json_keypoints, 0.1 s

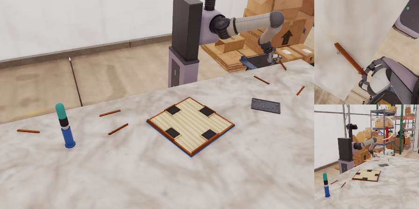R 500 -249 10, 89 -38 -26, -24 9 -97, 0, tips 15 30 90, 16 49 91, 5 38 53, -8 36 47. Base. Camera -863 -1484 914, 28 74 -61, 93 -36 0
{"arm": {"points": [393.7, -202.8, 40.8, 502.4, -249.9, 19.3, 497.5, -248.0, -0.3], "thumb": [15.5, 30.4, 89.8], "index": [16.0, 48.6, 91.2], "middle": [5.2, 38.1, 52.7], "ring": [-8.3, 36.0, 46.6]}, "base": [0.0, 0.0, 0.000]}

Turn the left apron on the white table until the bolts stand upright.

{"arm": {"points": [391.6, -200.1, 23.7, 501.4, -249.4, 21.8, 499.6, -248.6, 1.9], "thumb": [16.4, 38.7, 85.7], "index": [16.7, 40.8, 86.9], "middle": [5.2, 37.6, 52.9], "ring": [-8.3, 35.8, 46.9]}, "base": [-0.2, 0.0, 0.000]}
